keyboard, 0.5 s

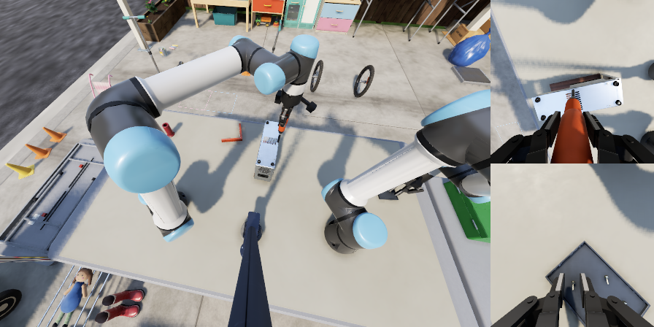R 779 802 291, -32 90 -31, -70 0 72, 22. L 168 517 501, 1 100 0, -43 1 -90, 42. Camera 846, 0 87 49, 100 0 0

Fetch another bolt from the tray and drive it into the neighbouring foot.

L> a1 f2 x10
